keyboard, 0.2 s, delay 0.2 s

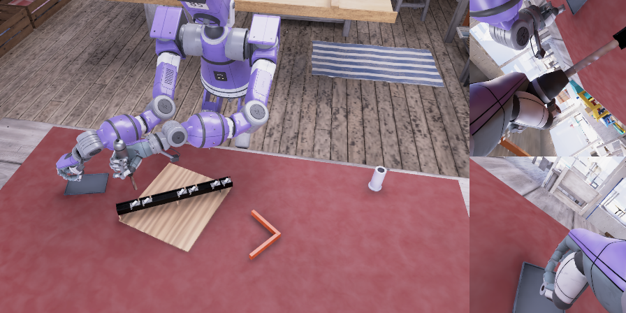R -597 1037 941, -6 100 0, -98 -6 20, 0, tips 17 39 106, 19 52 108, 7 45 64, -10 42 58. L -359 831 768, -37 13 -92, 92 -7 -38, 0, tips 36 -63 103, 20 -36 70, 5 -35 69, -9 -32 64. Base. Camera 1082, 0 70 72, 100 1 0

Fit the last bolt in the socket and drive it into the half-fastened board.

R> r43 w1 L> middle 1 0 -1
